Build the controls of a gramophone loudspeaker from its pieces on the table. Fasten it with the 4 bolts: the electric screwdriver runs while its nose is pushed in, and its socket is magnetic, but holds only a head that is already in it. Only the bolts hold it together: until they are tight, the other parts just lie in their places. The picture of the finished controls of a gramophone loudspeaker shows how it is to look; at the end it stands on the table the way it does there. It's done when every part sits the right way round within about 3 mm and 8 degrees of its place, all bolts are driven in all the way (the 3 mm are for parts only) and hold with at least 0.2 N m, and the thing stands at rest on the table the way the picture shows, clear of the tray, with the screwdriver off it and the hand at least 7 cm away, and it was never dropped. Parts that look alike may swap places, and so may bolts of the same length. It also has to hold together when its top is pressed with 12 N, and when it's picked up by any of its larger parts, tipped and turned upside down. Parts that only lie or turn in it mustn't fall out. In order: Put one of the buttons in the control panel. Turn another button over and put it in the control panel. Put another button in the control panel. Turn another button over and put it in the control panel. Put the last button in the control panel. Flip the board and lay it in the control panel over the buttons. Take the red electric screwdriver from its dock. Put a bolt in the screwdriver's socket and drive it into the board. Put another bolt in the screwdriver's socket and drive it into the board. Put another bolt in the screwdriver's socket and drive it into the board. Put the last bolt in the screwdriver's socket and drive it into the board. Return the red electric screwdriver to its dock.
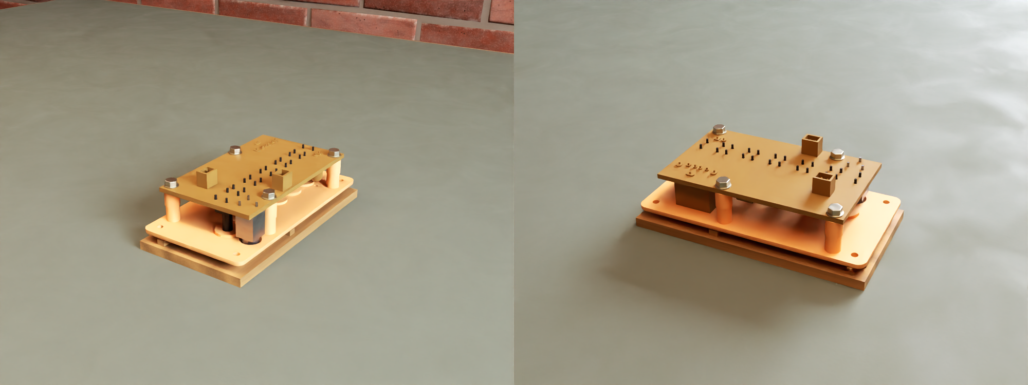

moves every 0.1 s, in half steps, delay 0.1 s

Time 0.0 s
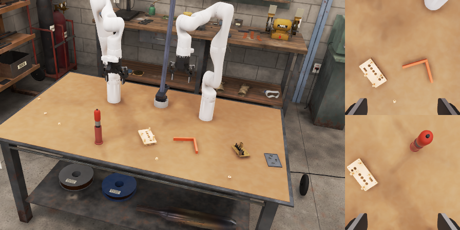C531 R435697645501600500402501522085e405609717 L525690650500600500597500477085e579605707

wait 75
R495502503500502500500 L498504496500496500500
R487506504500504500460 L496510491498488501460
R471512509500508500460 L492524479497474504460
R457518516500514500460 L486536467495458507460
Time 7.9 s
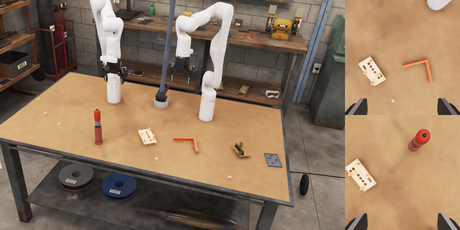C531 R433698646501600500403501524080e405609718 L525691648499600499599500483085e579605707

R443522521500518500460 L483546459493448508460
R439522521500520500480 L483548459494446510471
R438522519500520500500 L485548459494444510500
R438524519500518500500 L484550457493442512500
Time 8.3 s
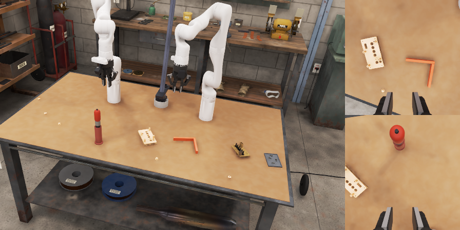C531 R422703650501600500407501537028e405607724 L521701640495600494598506520027e576605703

R436526520500520500500 L482550458493442512500
R436526520500520500500 L484552457495440513500e472502489
R434528520500522500500 L481556456494438516500
R433532523500522500500 L476566450494428520500e452504488
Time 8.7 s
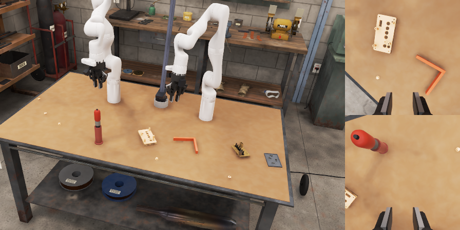C531 R408709654501600500413501550028e404607729 L518711632491599488581515557027e572605699

R431534527500524500500 L477574447497424521500
R424538527498526501500 L478572444496422524500e439510480
R417540526498526501500 L483576446497422526500
R415542527500526500500 L481574447498422528500
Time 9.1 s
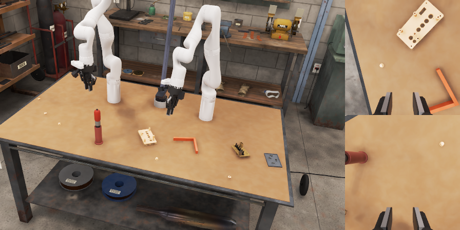C531 R393717660501600499424501565028e403606731 L513727620485597479536525590027e560607695

R416542529500526500500 L483576446499422529500
R419542530500526500500 L483576446501424530500
R420544527500528500500 L483576446502426532500e469526426
R422546527501528502500 L481576447503428534500e492528409
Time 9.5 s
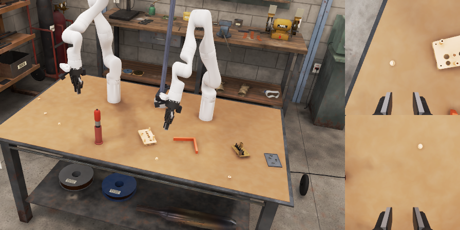C531 R375726666501600499438501579028e399607730 L509743609480593470476525594027e546611686

R425544525499526503500 L479572452503434534500
R427544524498524501500 L480568459503438534500
R422546527500526500500 L483560464504444531500
R414548528500530500500 L488552470504454527500
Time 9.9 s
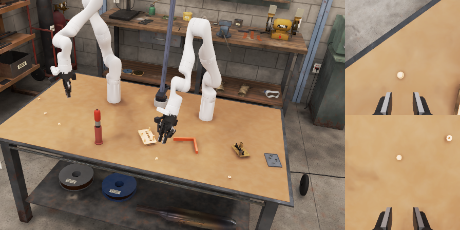C531 R359735671501600499454501589028e392609727 L505759599475589462431511572027e544618666

R411552527500530500500 L490534478502468519500
R412556529500530500500 L493520486502480513500
R412556529499530503500 L494508492
R410554530499532503500 L501504497499498503500
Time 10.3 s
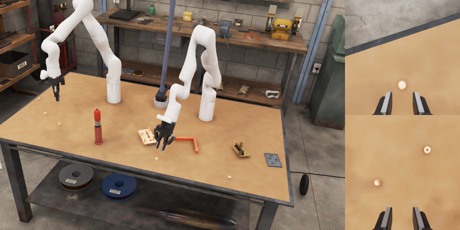C531 R340747677501600499476501597028e379614722 L503766595474587458416501555027e550625651

R416554529500530500500
R421554525500528500500 L500500500
R434548520501522502500
R446540517499518503500
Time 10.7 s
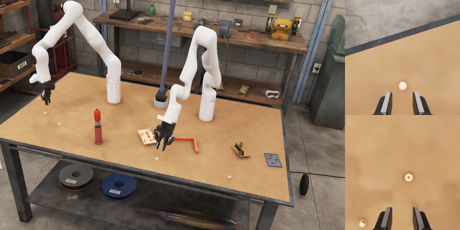C531 R323759682501600499497501600028e365622719 L503766595473586458417501555027e552625650

R463528511499512503500
R479520508500508500500
R490510503
hold
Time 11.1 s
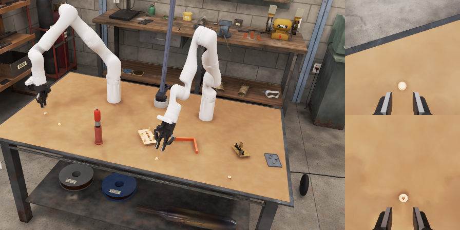C531 R316764685501600499505501600028e358626718 L503766595473586458417501555027e552625649

hold
hold
hold
hold
hold
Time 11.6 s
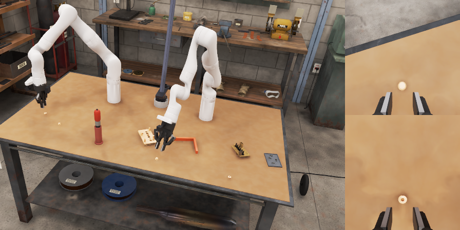C531 R316764685501600499505501600028e358627718 L503766595473586458417501555027e552626649

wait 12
R500506500 L498506496
R500516500 L497514493
R500534500 L493528486
R502546499 L488538479
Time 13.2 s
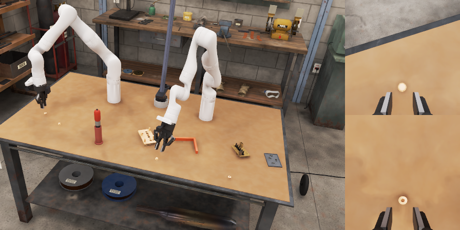C531 R316766685501600499505501600028e357627717 L503767594473586458417501555027e551627648

R502548499 L488540479
R500540500 L489534486
R501526502 L492522488
R501516502 L495514494
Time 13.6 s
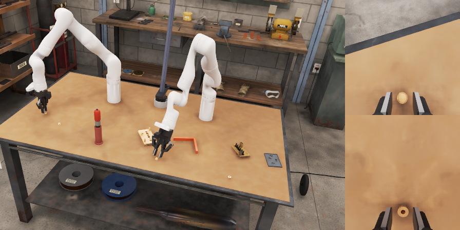C531 R316775685501600499505501600028e352632714 L500775590473587458417501555027e550634640

R498506501 L497508499
hold
hold
hold
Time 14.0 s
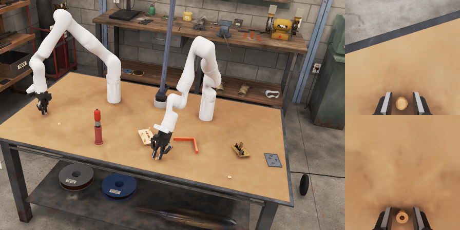C531 R316777685501600499505501600028e351633714 L499777590473586458417501555027e549636638

R500500500500500500480 L500498500500500500481
hold
L499500498
hold
R500500500
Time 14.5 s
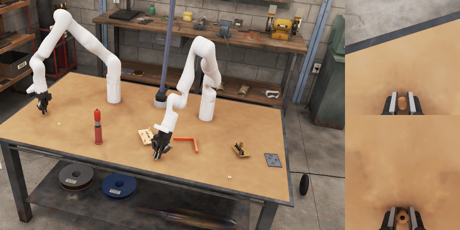C531 R316777685501600499505501600015e351633714 L500777589473586458417501555012e549635638

hold
L500500500500500500495
hold
hold
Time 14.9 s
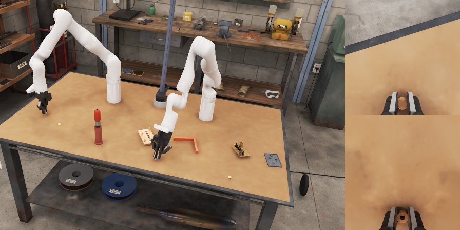C531 R316777685501600499505501600014e351633714 L499777589473586458417501555011e549635638

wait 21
R502496499 L500496500
R502488499 L499488498
R509478496499496503500 L501474493
R520470490500492500500 L506462484
R539462484500488500500 L515452471
